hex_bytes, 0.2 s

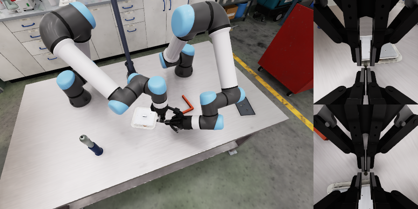R 9 724 414, 9 100 -3, -28 -1 -96, 14. L 43 754 404, -87 42 24, 27 0 96, 2. Camera 829, -3 81 58, 100 4 0

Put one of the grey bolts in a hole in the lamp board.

800800800800800800FF0800800800800800800FFF
